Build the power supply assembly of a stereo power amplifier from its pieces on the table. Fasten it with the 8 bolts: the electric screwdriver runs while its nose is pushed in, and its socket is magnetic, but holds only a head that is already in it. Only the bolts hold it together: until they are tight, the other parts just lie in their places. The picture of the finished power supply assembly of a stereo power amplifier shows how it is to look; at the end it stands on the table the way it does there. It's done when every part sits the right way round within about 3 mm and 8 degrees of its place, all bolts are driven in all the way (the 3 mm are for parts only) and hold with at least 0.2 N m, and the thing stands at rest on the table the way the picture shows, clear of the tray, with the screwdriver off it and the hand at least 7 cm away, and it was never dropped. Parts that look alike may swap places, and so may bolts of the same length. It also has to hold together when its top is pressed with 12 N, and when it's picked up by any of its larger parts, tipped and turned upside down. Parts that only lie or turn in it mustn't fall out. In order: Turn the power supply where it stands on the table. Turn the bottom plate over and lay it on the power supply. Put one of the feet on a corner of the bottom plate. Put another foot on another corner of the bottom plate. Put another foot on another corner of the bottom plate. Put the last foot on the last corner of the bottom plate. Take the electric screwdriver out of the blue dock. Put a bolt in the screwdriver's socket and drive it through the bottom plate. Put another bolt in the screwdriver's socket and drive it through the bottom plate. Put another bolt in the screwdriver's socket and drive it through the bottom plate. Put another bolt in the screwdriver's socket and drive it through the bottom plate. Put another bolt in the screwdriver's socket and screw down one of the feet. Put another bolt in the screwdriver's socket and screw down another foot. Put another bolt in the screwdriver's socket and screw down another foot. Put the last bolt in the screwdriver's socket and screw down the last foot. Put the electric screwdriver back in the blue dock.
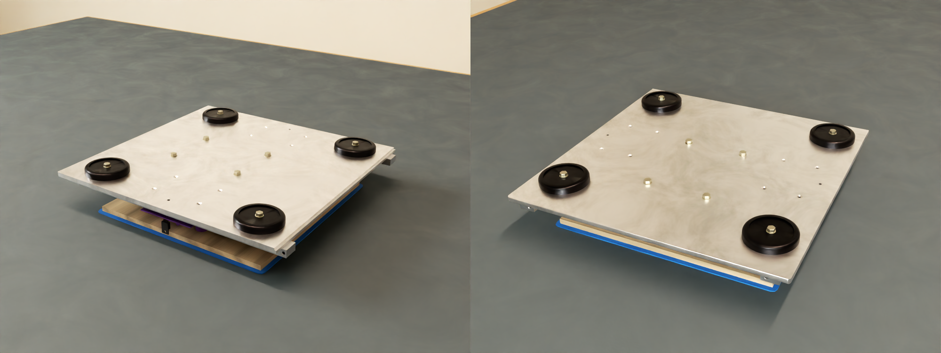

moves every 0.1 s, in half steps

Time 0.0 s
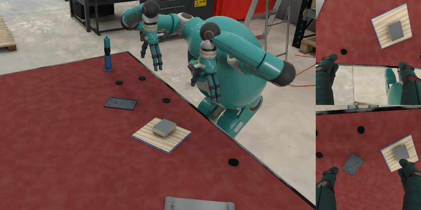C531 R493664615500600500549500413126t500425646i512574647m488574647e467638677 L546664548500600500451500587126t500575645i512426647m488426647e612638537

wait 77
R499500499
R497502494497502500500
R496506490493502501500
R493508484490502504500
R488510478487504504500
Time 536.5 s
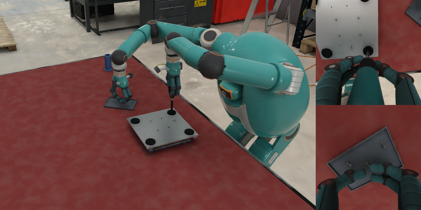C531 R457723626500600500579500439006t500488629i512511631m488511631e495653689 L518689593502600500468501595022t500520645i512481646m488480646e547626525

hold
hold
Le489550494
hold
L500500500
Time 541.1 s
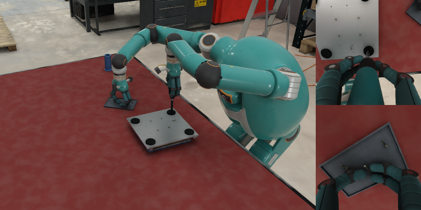C531 R457728625500600500579500439006t500488629i512511631m488511631e494658689 L518691593501600499468501595022t500520645i512482646m488480646e545635524

Lt500467482
L501508501
hold
R500502500 L500508500
Rt500505501i500495500m500495500
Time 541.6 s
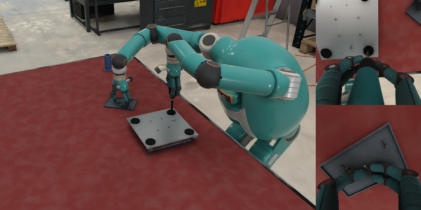C531 R457728625500600500579500439007t500488629i512511631m488512631e494658689 L518690594501600499468501595022t500520645i512482646m488480646e545635525

hold
Ri500495500m500495500
Rt500504500i500496500m500495500
Rt500501499i500498499m500498499
Rt500503497i500497498m500497498
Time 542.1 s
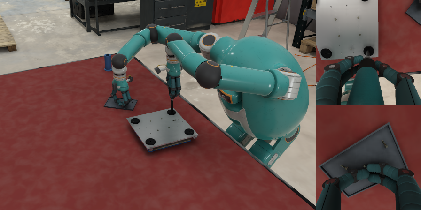C531 R457728625500600500579500439000t500494629i512505631m488505631e494658689 L518690594501600499468501595022t500520645i512482646m488480646e545635525

R500504500t500504497i500496498m500496498
hold
Rt500502500i500499500m500499500 Li500524490
Ri500499500
Rt500502499
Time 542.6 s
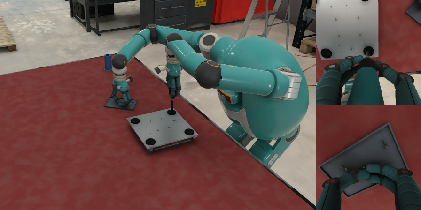C531 R457728625500600500579500439000t500494628i512504630m488504629e494658689 L518690594501600499468501595022t500520645i512482646m488480646e545635525

hold
hold
Re503524503
R499500501
R499496501
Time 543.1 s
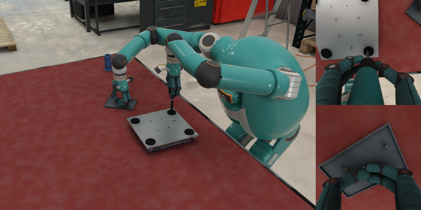C531 R457728625500600500579500439000t500495629i512504630m488504630e495661689 L518690593501600499468501595022t500520645i512482646m488480646e545635525

R499488499 L500510500
R499482499i500498499
R500484500
hold
hold
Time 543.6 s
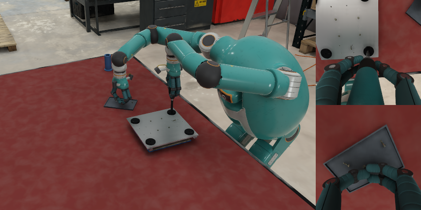C531 R457725625500600500579500439000t500495629i512504630m488504630e495660689 L518691593501600499468501595022t500520645i512482646m488480646e545635525

hold
hold
hold
hold
hold
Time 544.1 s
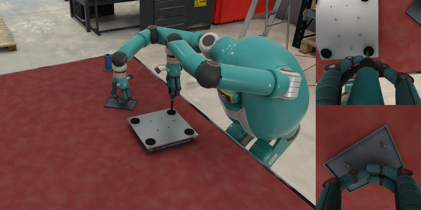C531 R457725625500600500579500439000t500495629i512504630m488504630e495660689 L518691593501600499468501595022t500520645i512482646m488480646e545635525

hold
hold
hold
hold
hold
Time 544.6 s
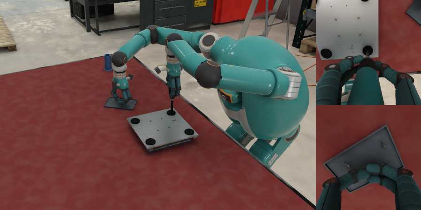C531 R457725625500600500579500439000t500495629i512504630m488504630e495660689 L518691593501600499468501595022t500520645i512482646m488480646e545635525

hold
hold
hold
hold
hold
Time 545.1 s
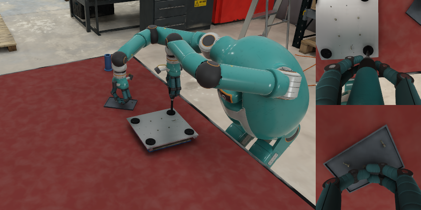C531 R457725625500600500579500439000t500495629i512504630m488504630e495660689 L518691593501600499468501595022t500520645i512482646m488480646e545635525

hold
hold
hold
hold
hold
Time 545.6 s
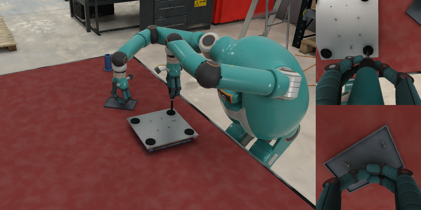C531 R457725625500600500579500439000t500495629i512504630m488504630e495660689 L518691593501600499468501595022t500520645i512482646m488480646e545635525

hold
hold
hold
hold
hold
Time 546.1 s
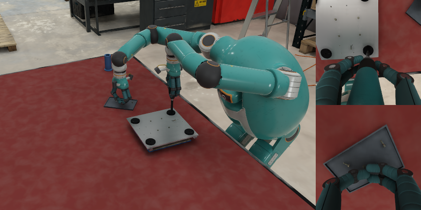C531 R457725625500600500579500439000t500495629i512504630m488504630e495660689 L518691593501600499468501595022t500520645i512482646m488480646e545635525

hold
L500504500
L500502500
L500500500
L500500500
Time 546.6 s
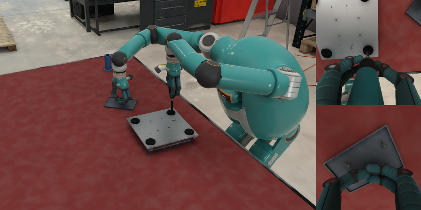C531 R457725625500600500579500439000t500495629i512504630m488504630e495660689 L518690593501600499468501595022t500520645i512482646m488480646e546634525

hold
hold
hold
hold
hold
L500506500
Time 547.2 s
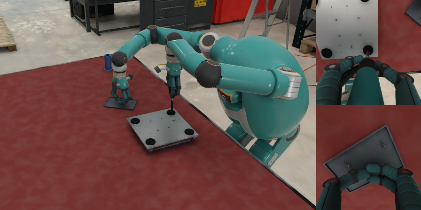C531 R457725625500600500579500439000t500495629i512504630m488504630e495660689 L518690593501600499468501595022t500520645i512482646m488480646e546634525

L500512500
L500514500
hold
L500510500
hold
